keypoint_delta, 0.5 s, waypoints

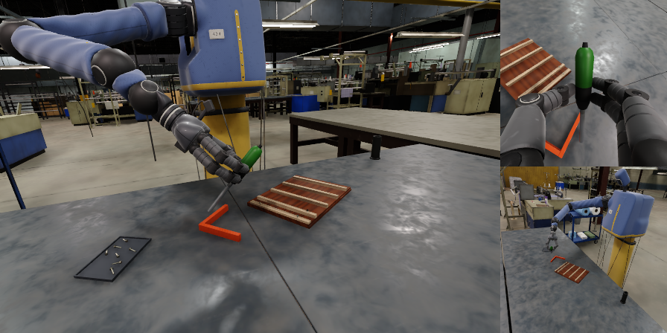R -38 180 531, 75 65 -11, -9 -7 -99, 23, tips 0 -24 176, 15 21 177, -15 22 177. Base. Camera 374, -2 31 95, 100 6 0

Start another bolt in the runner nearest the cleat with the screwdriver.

R428563420371573516382579544t500523491i500480492m500481493
